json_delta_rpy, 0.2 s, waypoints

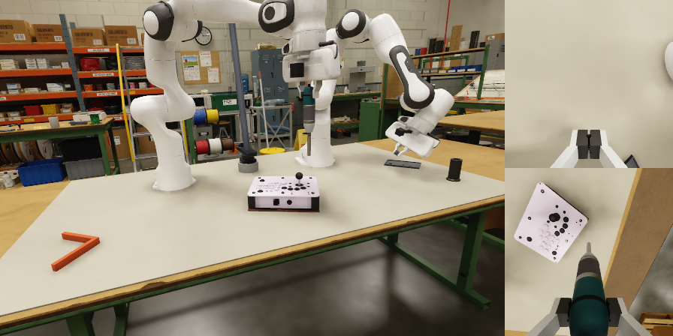R 559 22 1137, 0 0 -100, 98 17 0, 34. L 381 543 863, -22 -54 -81, -94 -11 33, 2. Camera 1278 -384 1172, -91 29 -29, 32 95 -5

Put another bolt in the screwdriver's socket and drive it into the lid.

{"right": {"position": {"x": 1.9, "y": 1.4, "z": -3.4}, "rotation": {"roll": 0.1, "pitch": -0.1, "yaw": 0.0}, "grip": 0.00}, "left": {"position": {"x": 33.7, "y": -38.7, "z": 7.6}, "rotation": {"roll": -3.3, "pitch": 11.5, "yaw": 10.9}, "grip": 0.00}}
